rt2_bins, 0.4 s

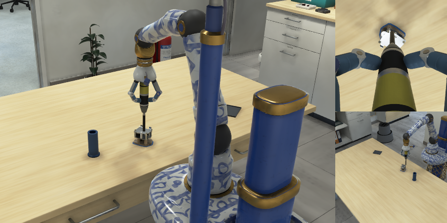R 493 -50 203, 1 -1 -100, 87 50 0, 29, tips 0 -22 132, 22 13 132, -17 9 132. Base. Camera -744 821 884, 70 -56 -43, -61 -79 3

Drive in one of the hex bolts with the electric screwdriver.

0 124 122 124 128 128 128 230 128 128 128 128 128 128 128 128 128 128 128 128
